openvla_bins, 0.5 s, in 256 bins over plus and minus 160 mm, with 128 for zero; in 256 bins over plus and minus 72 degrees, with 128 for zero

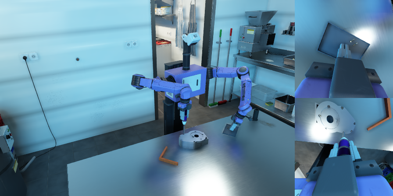R 265 135 1424, 6 90 43, -76 32 -57, 35. L 677 246 1602, -28 83 48, 25 -42 87, 2. Base. Camera 964, -5 -90 -43

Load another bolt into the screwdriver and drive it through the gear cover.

128 130 129 128 128 128 68 128 128 128 128 128 128 0 128 128 128
